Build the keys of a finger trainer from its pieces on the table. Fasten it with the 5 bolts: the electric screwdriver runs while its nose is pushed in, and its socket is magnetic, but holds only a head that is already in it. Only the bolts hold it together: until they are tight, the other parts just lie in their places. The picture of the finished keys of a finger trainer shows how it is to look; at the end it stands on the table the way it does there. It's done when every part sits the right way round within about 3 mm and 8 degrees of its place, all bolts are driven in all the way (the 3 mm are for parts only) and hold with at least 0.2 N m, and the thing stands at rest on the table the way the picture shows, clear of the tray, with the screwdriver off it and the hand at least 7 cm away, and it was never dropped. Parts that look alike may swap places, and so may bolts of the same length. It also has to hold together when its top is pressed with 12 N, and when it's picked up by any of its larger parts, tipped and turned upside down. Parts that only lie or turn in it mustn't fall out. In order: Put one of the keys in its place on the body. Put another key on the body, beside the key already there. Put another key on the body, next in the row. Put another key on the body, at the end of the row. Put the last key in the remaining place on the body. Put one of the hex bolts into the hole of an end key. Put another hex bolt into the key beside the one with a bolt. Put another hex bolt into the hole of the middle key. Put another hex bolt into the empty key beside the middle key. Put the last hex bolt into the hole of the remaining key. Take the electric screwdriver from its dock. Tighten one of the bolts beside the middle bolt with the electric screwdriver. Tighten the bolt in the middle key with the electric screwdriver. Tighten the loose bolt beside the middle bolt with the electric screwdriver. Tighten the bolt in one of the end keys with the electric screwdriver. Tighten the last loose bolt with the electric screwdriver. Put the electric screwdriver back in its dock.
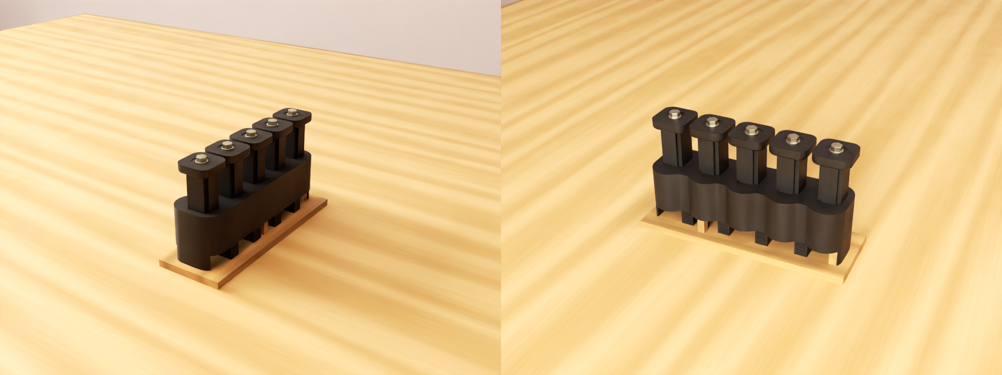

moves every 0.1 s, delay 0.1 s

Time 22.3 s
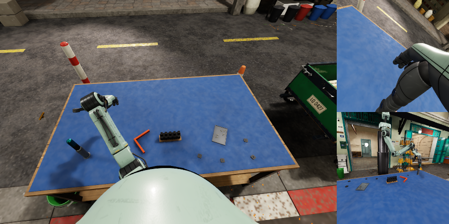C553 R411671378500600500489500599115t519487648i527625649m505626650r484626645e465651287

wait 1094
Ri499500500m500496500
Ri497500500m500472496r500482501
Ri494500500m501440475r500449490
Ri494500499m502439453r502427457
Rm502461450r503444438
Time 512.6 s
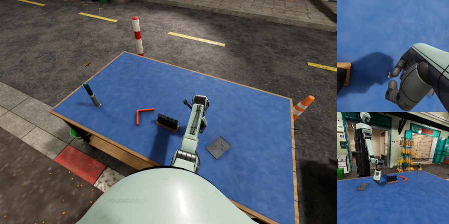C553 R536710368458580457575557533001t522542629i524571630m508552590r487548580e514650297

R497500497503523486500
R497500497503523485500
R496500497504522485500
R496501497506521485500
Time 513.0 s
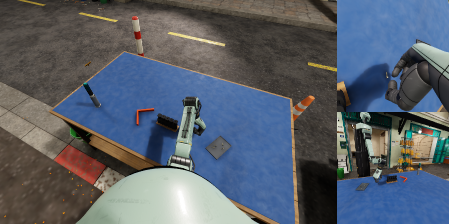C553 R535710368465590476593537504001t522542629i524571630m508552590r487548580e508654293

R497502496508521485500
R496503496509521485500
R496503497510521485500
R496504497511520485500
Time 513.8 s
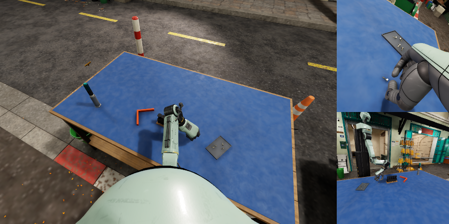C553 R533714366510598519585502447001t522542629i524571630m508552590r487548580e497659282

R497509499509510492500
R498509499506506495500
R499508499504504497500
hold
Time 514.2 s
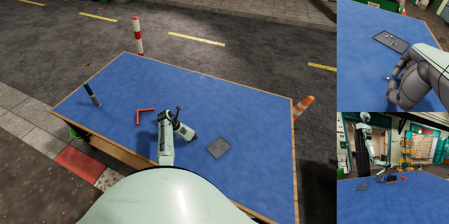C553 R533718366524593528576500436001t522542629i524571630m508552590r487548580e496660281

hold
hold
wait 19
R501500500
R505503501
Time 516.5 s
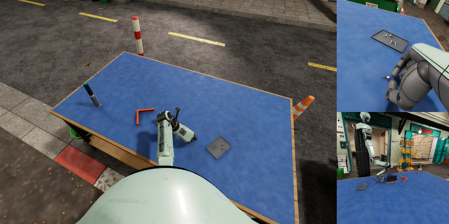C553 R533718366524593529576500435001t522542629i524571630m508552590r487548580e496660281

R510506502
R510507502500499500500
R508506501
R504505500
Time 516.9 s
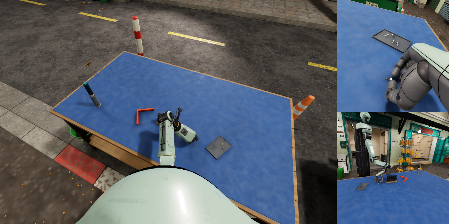C553 R536720367524593529576500436001t522542629i524571630m508552590r487548580e497659282

R501503500
R500501501
hold
hold
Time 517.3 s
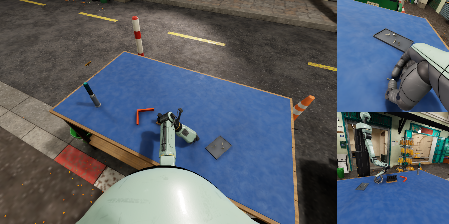C553 R537722367524593529577500436001t522542629i524571630m508552590r487548580e497659282

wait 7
Rt500502500i500499500
Rt500506500i500496501
hold
Ri500495500
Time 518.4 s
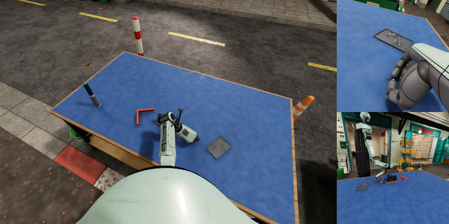C553 R537722367524593529577500436000t522544629i524570630m508552590r487548580e497659282

Rt500499500i500499499
Ri500499499m500500499r500500499
Rm500500498r500500498
Rt500501499i500499500m500500497r500500497
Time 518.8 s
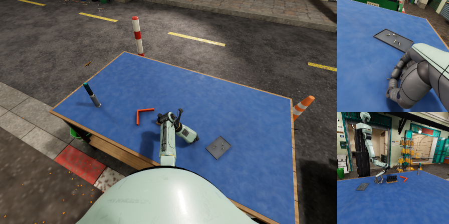C553 R537722367524593529577500436000t522545629i524568631m508552589r487548580e497659282

hold
Ri500499500
hold
Ri500498499
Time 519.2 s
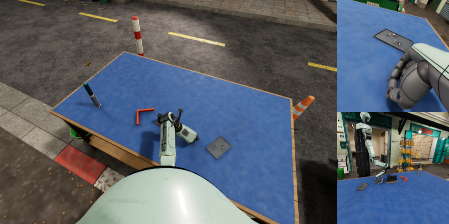C553 R537722367524593529577500436000t522545628i524568631m508553587r487548577e497659282

hold
Ri500499499
hold
R500498500
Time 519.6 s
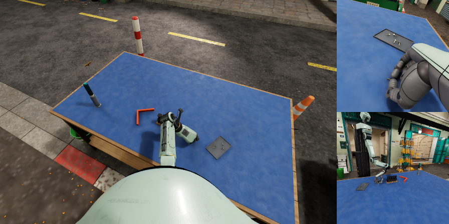C553 R537722367524593529577500436000t522545628i524567631m508552587r487548577e497659282

R500497500
R500496499
R500495499
R500493500
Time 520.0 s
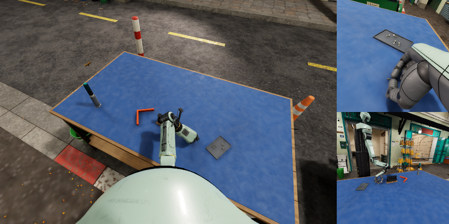C553 R537721367524593529577500436000t522545628i525568631m508552587r487548577e497659282

R500494500
hold
R500500500
hold
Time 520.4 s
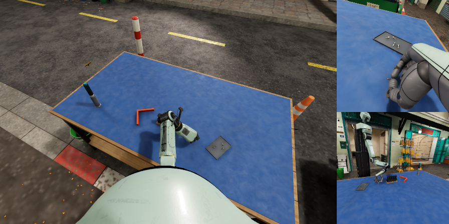C553 R537719367524593529577500436000t522545628i525568631m508552587r487548577e497660282

Rm500500501
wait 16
R500494500
R500484499
R498474500498497500500
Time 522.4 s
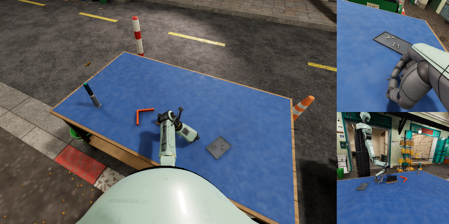C553 R537718367524593529577500436000t522545628i525568631m508552587r487548577e497660281

R496467503495493500500
R495467505493490499500
R494472506491487499500
R494478506490485499500
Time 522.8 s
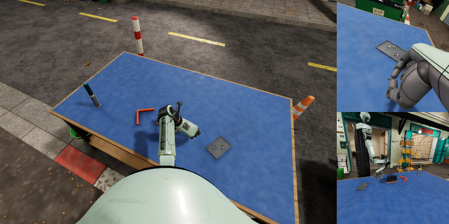C553 R535704367521594525582496443000t522545628i525568631m508552587r487548577e497660282

R493483506490485499500
R493486506490486498500
R492488507490486498500
R492490506490485498500
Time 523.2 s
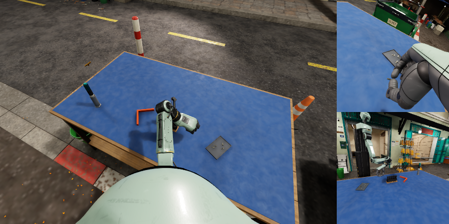C553 R532696370519597515593487465000t522545628i525568631m508552587r487548577e495659283

R493492505490485498500
R493492505489486498500
R492492505489487498500
R492494506490487498500
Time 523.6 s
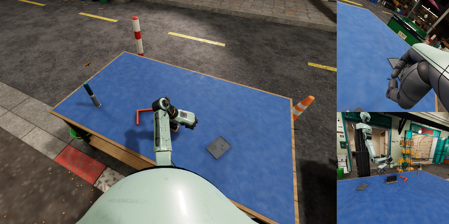C553 R529692372520598503598481489000t522545628i525568631m508552587r487548577e494658285

R492495506490486497500
R492496506489486497500
R492496505489487497500
R492497505489487497500
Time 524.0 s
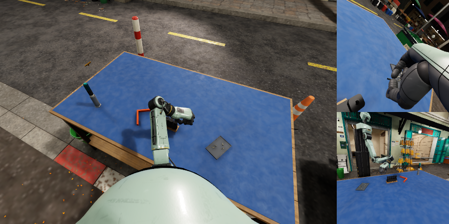C553 R526690374525597491596477514000t522545628i525568631m508552587r487548577e492657287

R492498506489486497500
R492498506489487496500
R492499505489487496500
R491500505489487496500
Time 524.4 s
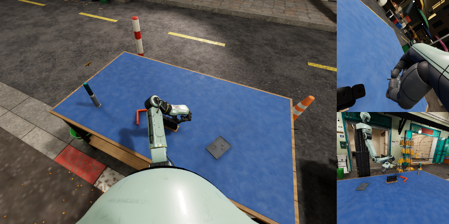C553 R522688376533592480590476537000t522545628i525568631m508552587r487548577e490656288

R491500505488488496500
R491501505488488496500
R491502506489487496500
R491502506489487495500
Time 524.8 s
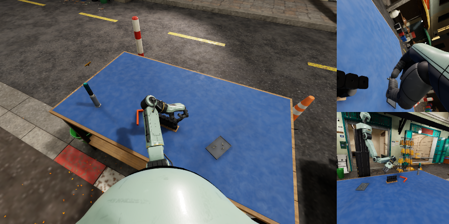C553 R519688378544585471579479558000t522545628i525568631m508552587r487548577e488655290

R491502505488488495500
R491503505488489495500
R491505505488489495500
R491506504488488494500
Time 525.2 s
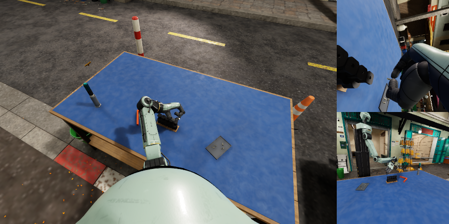C553 R515689380556575465565486575000t522545628i525568631m508552587r487548577e486654291

R491506503489488494500
R492508503490490495500
R494509503491492496500
R496510503494494497500
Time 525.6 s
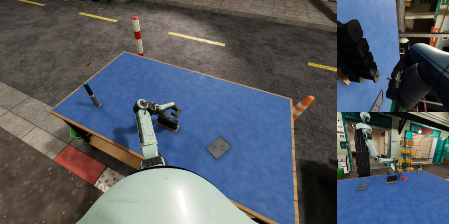C553 R512691382569563464550495586000t522545628i525568631m508552587r487548577e483654292

R497510502496496498500
R498508500
hold
hold
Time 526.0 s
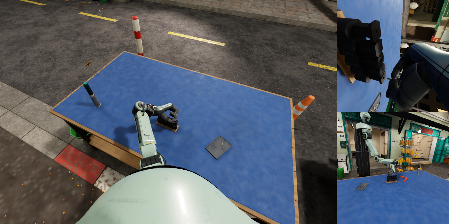C553 R511695382573558464544500590000t522545628i525568631m508552587r487548577e482653292

R500500500500500500500
hold
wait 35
R500501500
R500502500
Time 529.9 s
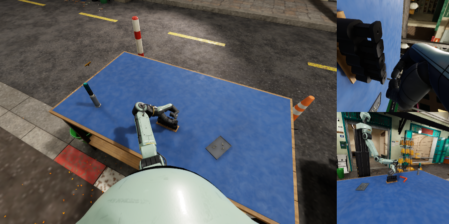C553 R511695382573558464544500590000t522545628i525568631m508552587r487548577e482653292

R501502500
R501502500
hold
hold
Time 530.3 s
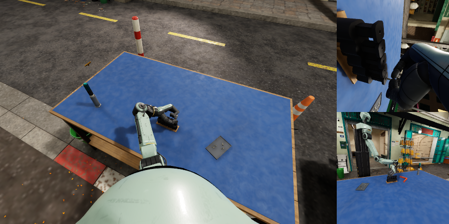C553 R511696382573558464544500590000t522545628i525568631m508552587r487548577e482653293

hold
hold
R500501500
hold
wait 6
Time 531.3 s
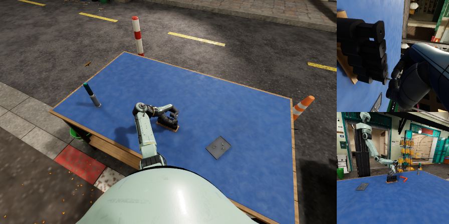C553 R511697382573558464544500590000t522545628i525568631m508552587r487548577e482653293

hold
hold
hold
hold
hold
hold
R499500499
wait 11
R501500500
hold
hold
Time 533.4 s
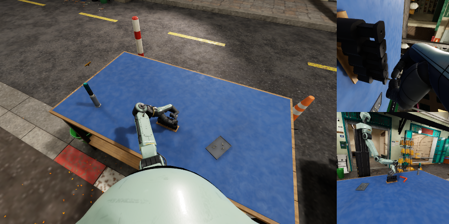C553 R511697382573558464544500590000t522545628i525568631m508552587r487548577e482653292

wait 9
R500501501
R500502501e500504501
R500503500
hold
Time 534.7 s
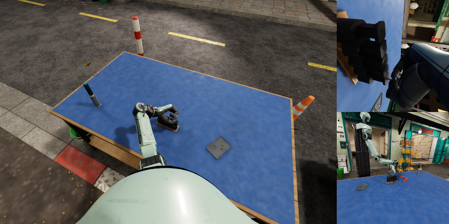C553 R511697383573558464544500590000t522545628i525568631m508552587r487548577e482653293

hold
hold
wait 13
R500501500
hold
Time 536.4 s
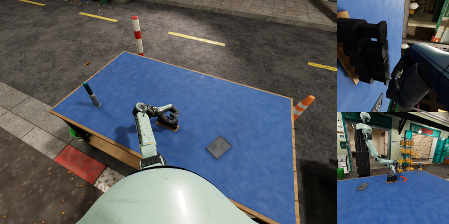C553 R511697382573558464544500590000t522545628i525568630m508552587r487548577e482653292

hold
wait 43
R501501500
Rt501500500
Rt500499500i500501500
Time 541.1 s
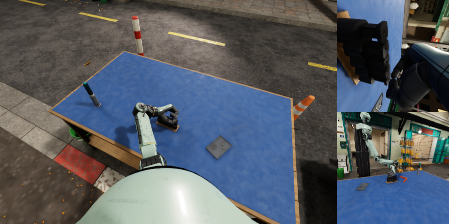C553 R511697382573558464544500590000t522545628i525568630m508552587r487548577e482653293

hold
hold
Rt500496500i499504500m500500501r500500501
Rt500495500i499506500r500500502
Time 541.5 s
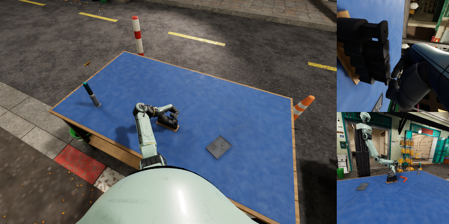C553 R511697382573558464544500590000t522544628i525568630m508552587r487548577e482653293

Rt500495500m500500502
Rr500500502
hold
hold
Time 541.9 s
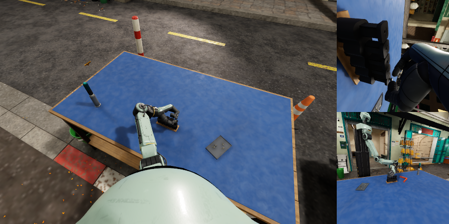C553 R511697382573558464544500590005t522539628i524574631m508552589r487548579e482653293

hold
hold
hold
hold
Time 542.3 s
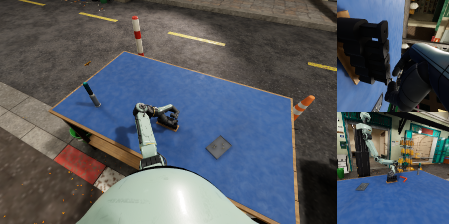C553 R511697382573558464544500590005t522539628i524574631m508552589r487548580e482653293

hold
hold
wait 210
R500499500
R500497500
